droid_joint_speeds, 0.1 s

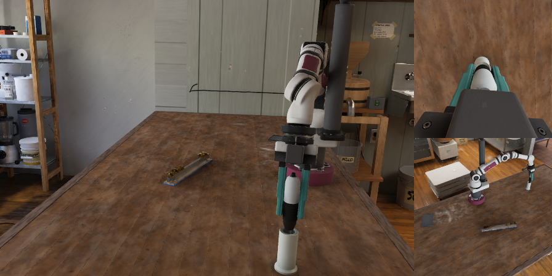R joints -77 56 52 -18 67 -19, 140 583 136, 5 24 -97, 97 -23 0, 30. Camera 251 1308 470, 8 -96 -25, -100 -9 2

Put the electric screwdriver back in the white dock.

[0.00, 0.04, 0.02, 0.02, -0.07, 0.02, 0.75]
